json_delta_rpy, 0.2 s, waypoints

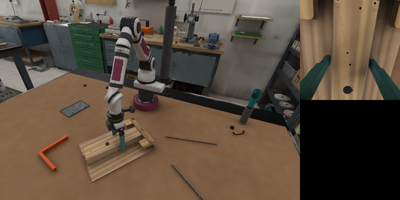R 381 29 36, 1 0 -100, 55 84 0, 80. Camera 785 337 599, -78 -30 -55, -39 92 4

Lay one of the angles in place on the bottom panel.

{"arm": {"position": {"x": -0.2, "y": 0.0, "z": 1.9}, "rotation": {"roll": 0.1, "pitch": 0.5, "yaw": 0.6}}}
